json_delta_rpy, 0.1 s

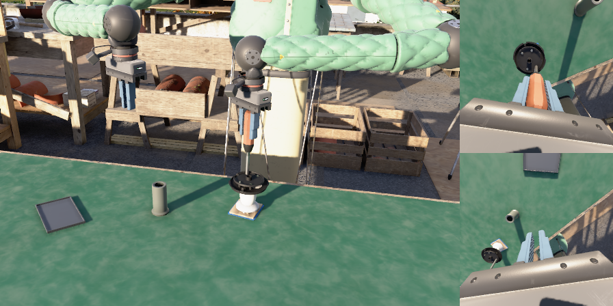R 705 -323 283, 0 0 -100, -50 -87 0, 12. L 674 -3 223, 1 0 -100, -64 -77 0, 29. Base. Camera 1753 144 668, -89 -16 -42, -19 98 3

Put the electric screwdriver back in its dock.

{"left": {"grip": 0.00}}
